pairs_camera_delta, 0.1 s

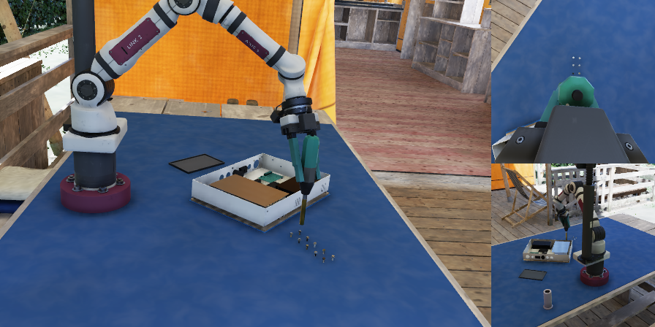R 140 27 1113, 15 99 -6, -88 10 -46, 34. Camera 557, 8 -93 -35

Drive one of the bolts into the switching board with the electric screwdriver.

position x=-2 y=+6 z=+3 grip=-34
